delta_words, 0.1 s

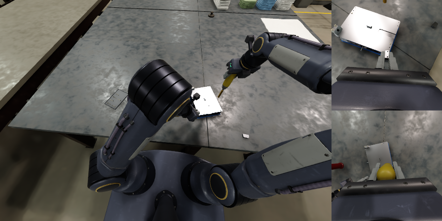R 314 428 451, -3 92 39, 100 1 5, 34. L 179 613 354, 62 72 31, 45 0 -89, 10. Base. Camera 692, 0 86 51, 100 0 0

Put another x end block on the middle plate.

R up 1 close 34 L right 20 down 4 away 5 tipaway 2 cw 6 tipright 6 close 10
